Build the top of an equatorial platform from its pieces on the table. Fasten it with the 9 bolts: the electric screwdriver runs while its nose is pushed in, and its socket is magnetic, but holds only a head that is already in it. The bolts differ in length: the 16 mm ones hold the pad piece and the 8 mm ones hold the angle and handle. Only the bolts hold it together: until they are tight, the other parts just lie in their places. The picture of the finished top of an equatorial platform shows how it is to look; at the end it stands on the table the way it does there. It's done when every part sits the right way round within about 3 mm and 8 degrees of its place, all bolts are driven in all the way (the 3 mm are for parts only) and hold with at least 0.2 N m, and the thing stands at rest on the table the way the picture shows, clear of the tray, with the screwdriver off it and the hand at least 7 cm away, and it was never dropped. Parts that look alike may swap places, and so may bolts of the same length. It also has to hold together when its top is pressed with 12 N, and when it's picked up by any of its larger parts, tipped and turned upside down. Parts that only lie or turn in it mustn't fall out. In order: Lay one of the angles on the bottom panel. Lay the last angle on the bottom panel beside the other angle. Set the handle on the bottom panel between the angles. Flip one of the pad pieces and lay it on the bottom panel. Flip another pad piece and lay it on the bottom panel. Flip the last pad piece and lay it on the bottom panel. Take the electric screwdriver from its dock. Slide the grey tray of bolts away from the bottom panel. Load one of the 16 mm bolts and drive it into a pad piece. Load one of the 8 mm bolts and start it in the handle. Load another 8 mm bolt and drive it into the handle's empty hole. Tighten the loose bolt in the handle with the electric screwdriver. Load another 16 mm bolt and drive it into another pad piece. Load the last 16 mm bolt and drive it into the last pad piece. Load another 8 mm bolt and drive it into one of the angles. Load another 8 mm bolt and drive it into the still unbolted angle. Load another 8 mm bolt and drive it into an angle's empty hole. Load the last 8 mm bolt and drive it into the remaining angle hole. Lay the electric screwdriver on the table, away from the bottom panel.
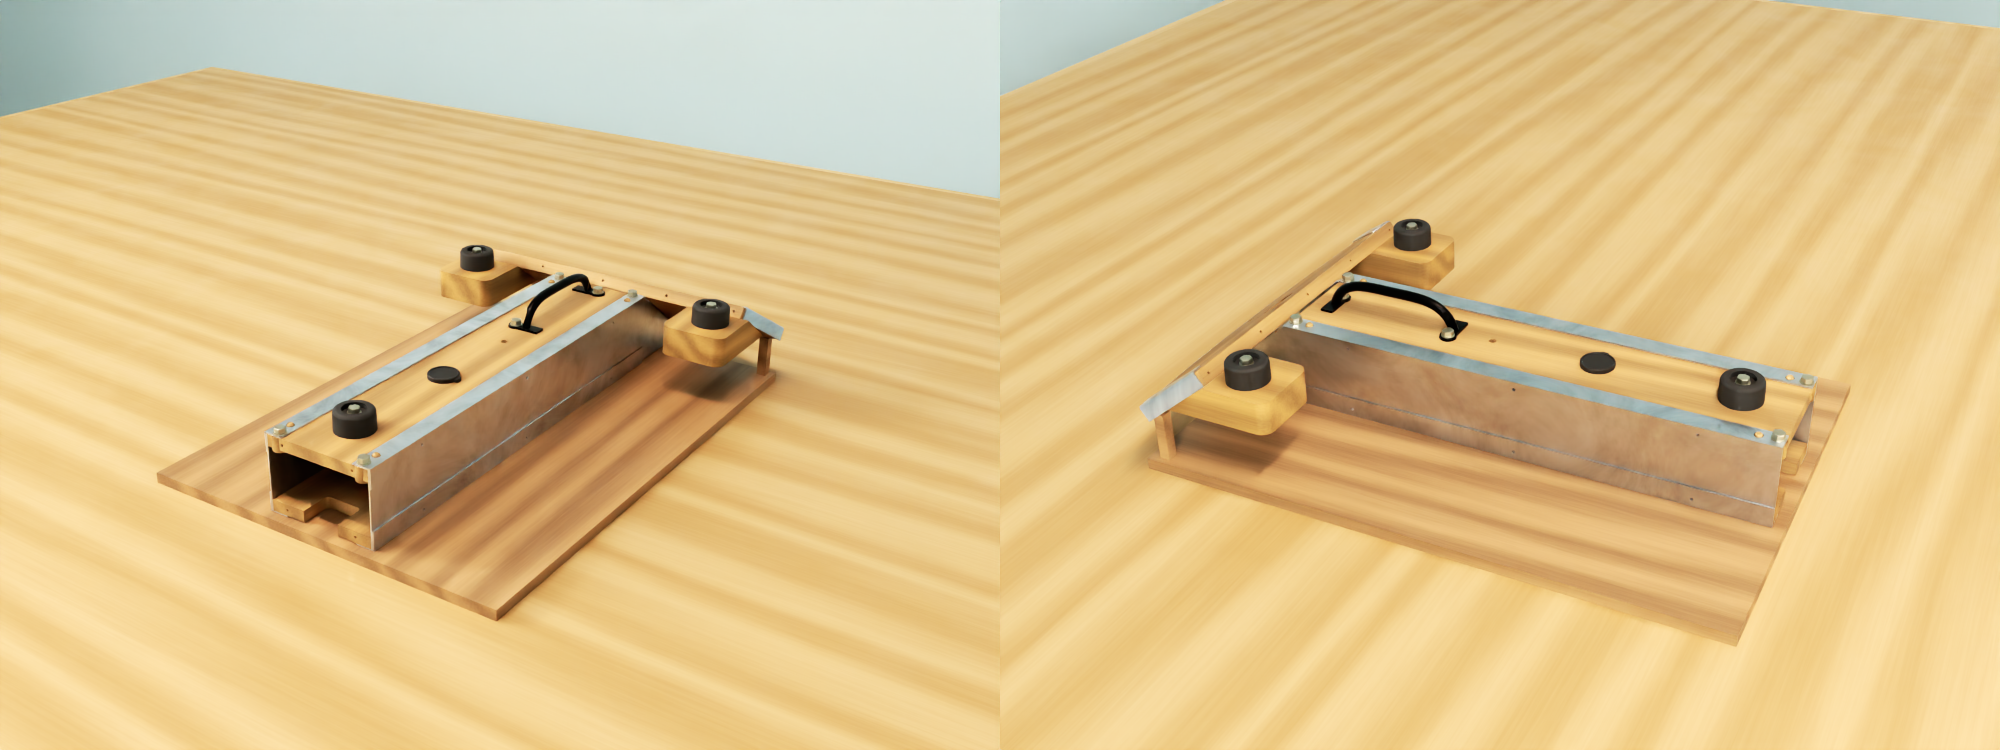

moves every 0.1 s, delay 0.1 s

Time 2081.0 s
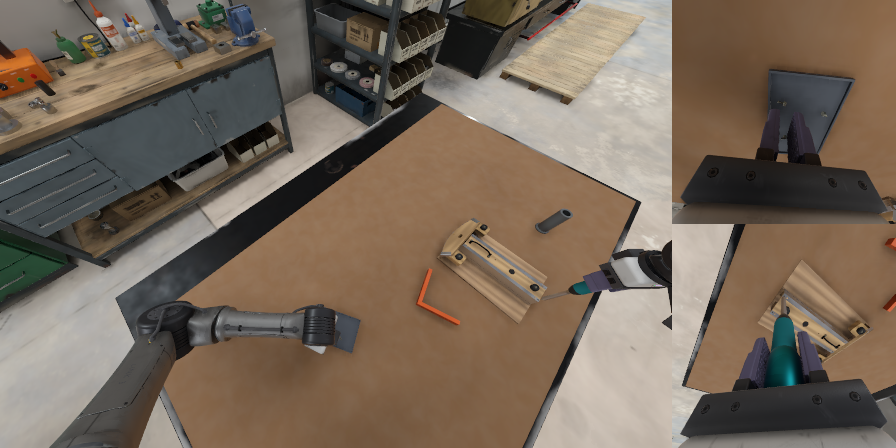C560 R655634289500600502400500497034e654569208 L491685264500600501538499592014e410637261 E500560

hold
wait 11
R500500500
R500502501
R500504501
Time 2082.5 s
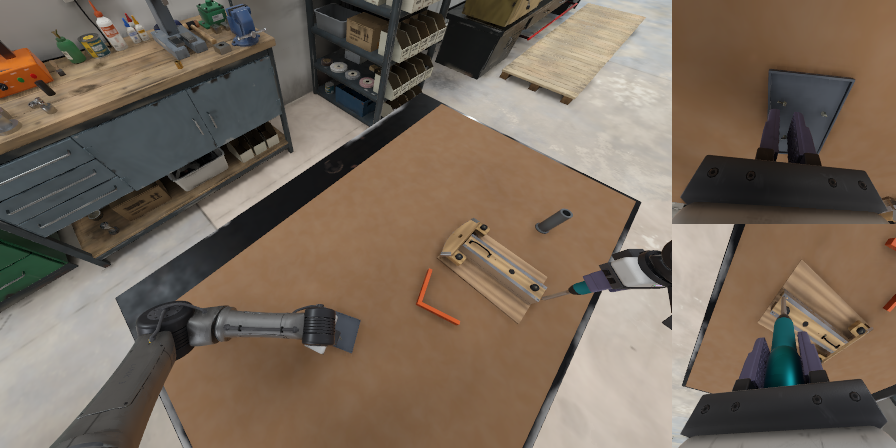C560 R655634289500600502400500497034e654569208 L491685264500600501538499592014e410637261 E500560

R500505501
R500505500
R500504500
R500502500
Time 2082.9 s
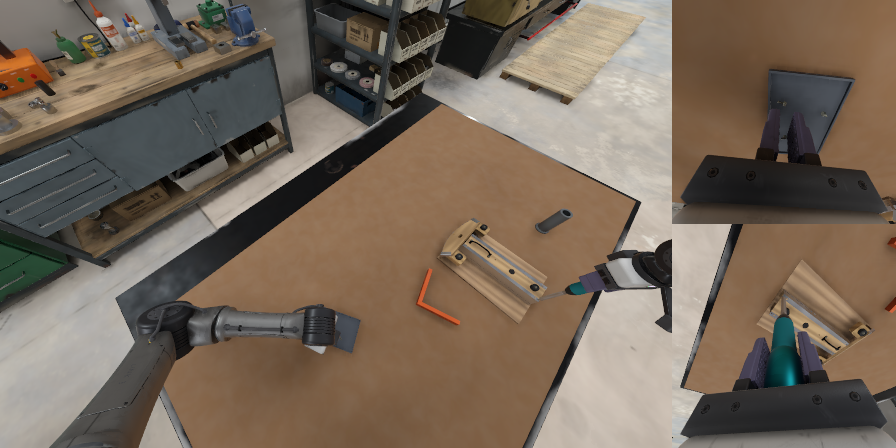C560 R655637289500600502400500497034e654570209 L491685264500600501538499592014e410637261 E500560

R500501500
hold
hold
hold
